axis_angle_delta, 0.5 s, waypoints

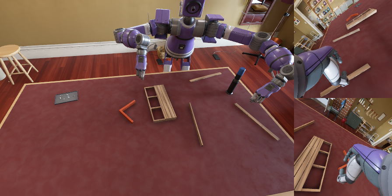R 511 -277 175, -1 0 -100, 100 0 -1, 16, tips 17 25 106, 17 68 108, 7 43 74, -10 40 66. L 578 427 112, 1 1 -100, -53 84 0, 19, tips 17 -23 107, 17 -71 108, 6 -43 74, -10 -40 66. Base. Camera 1266 -178 789, -68 -6 -73, -11 99 2

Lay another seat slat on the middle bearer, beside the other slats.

right position: 0.0 0.0 0.0; gripper: 1.6; thumb: 0.0 0.0 0.0; index: 0.0 0.0 0.0; middle: 0.0 0.0 0.0; ring: 0.0 0.0 0.0
left position: -0.1 -0.8 -11.8; rotation: 0.69 0.14 -0.71 0.7; thumb: 0.0 0.0 0.0; index: 0.0 0.0 0.0; middle: 0.0 0.0 0.0; ring: 0.0 0.0 0.0
base: 0.0 0.0 0.0
